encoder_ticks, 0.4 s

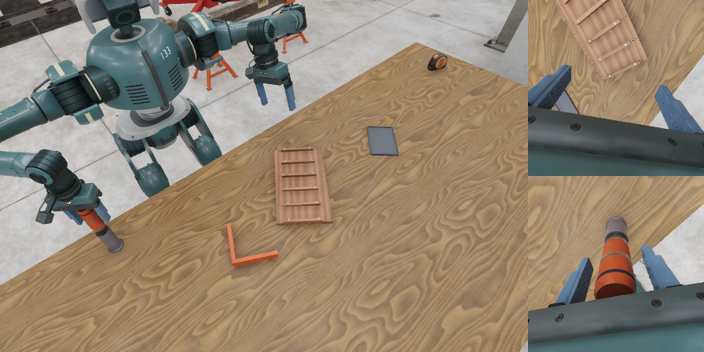R joints 116 82 -112 125 -85 91 -103, 346 -346 152, 1 0 -100, -57 -82 0, 64. L joints 96 67 -73 127 -89 99 -22, 395 261 244, 29 0 -96, -95 -15 -29, 110. Torso joints 316. Base. Camera 1027 -226 851, -54 35 -76, 61 79 -7
3373,2982,771,3470,1079,3084,880,64,3140,2808,1222,3493,1036,3171,1799,110,316,0,0,2048

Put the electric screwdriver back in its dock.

3396,2973,803,3455,1115,3126,876,110,3140,2808,1222,3493,1036,3171,1799,110,316,0,0,2048
